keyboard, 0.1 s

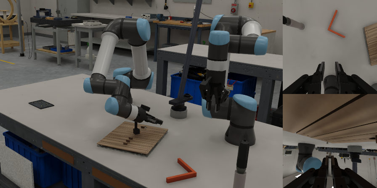R 102 620 1567, 81 42 41, -48 7 88, 6. L 304 427 1272, 0 100 -2, -75 1 66, 28. Camera 698, 1 29 96, 100 -3 0

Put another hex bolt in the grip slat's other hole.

R> d2 f6 s1 x6
